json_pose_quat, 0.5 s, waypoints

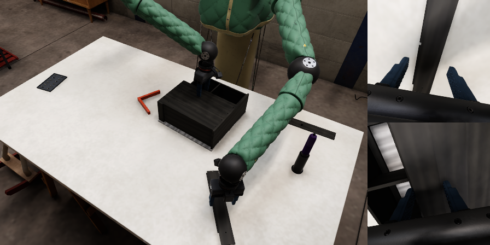R 588 138 899, 9 -1 -100, 99 -9 9, 53. L 1016 470 819, 4 -4 -100, -62 79 -6, 72. Base. Camera 1524 628 1758, -59 -38 -71, -54 84 0
{"right": {"position": [0.588, 0.138, 0.899], "rotation": [0.035, 0.736, 0.675, 0.028], "gripper": 0.053}, "left": {"position": [1.016, 0.470, 0.819], "rotation": [0.010, -0.326, 0.945, -0.027], "gripper": 0.072}, "base": [0.000, 0.000, 0.000]}

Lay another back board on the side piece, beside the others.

{"right": {"position": [0.583, 0.137, 0.897], "rotation": [0.027, 0.737, 0.675, 0.021], "gripper": 0.059}}
